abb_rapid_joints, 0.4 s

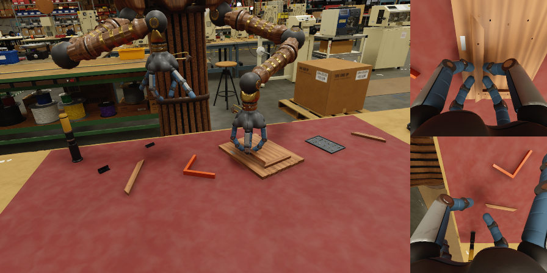R joints 41 74 -81 122 81 -106 124, 556 -111 282, 0 0 -100, 70 -71 -1, 39, tips 0 -29 178, 146 0 157, 0 29 178, -146 0 158. L joints 43 76 -105 93 74 -76 29, 694 211 56, 0 0 -100, -91 41 0, 32, tips 0 26 178, 26 -1 178, 1 -26 178, -26 1 178. Torso joints 357. Base. Camera 1596 -105 589, -89 13 -44, 17 98 -5
T_ROB_R: MoveAbsJ [41.2,74.4,-80.9,122.3,81.3,-105.6,124.0], vmax, fine, tool0;
T_ROB_R: g_MoveTo 39.0;
T_ROB_R: Set_thumb [0.0,-29.5,178.4];
T_ROB_R: Set_index [146.2,-0.1,157.1];
T_ROB_R: Set_middle [-0.1,29.1,178.3];
T_ROB_R: Set_ring [-145.8,-0.1,157.6];
T_ROB_L: MoveAbsJ [43.2,75.6,-105.3,93.0,74.0,-75.9,29.3], vmax, fine, tool0;
T_ROB_L: g_MoveTo 32.0;
T_ROB_L: Set_thumb [0.0,25.5,177.6];
T_ROB_L: Set_index [26.2,-0.9,177.5];
T_ROB_L: Set_middle [0.9,-26.0,177.7];
T_ROB_L: Set_ring [-25.6,0.5,177.7];
Set_torso [357.5];
Set_base [0.0,0.0,0.0];

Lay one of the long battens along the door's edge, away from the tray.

T_ROB_R: g_MoveTo 38.9;
T_ROB_R: Set_thumb [0.0,-28.9,178.4];
T_ROB_R: Set_middle [-0.2,28.9,178.4];
T_ROB_R: Set_ring [-146.1,-0.1,157.3];
T_ROB_L: MoveAbsJ [43.0,75.3,-107.0,93.0,72.8,-74.3,29.8], vmax, fine, tool0;
T_ROB_L: g_MoveTo 14.7;
T_ROB_L: Set_thumb [1.0,19.5,174.6];
T_ROB_L: Set_index [19.1,5.7,174.3];
T_ROB_L: Set_middle [-5.9,-19.8,174.7];
T_ROB_L: Set_ring [-18.4,-5.2,174.5];
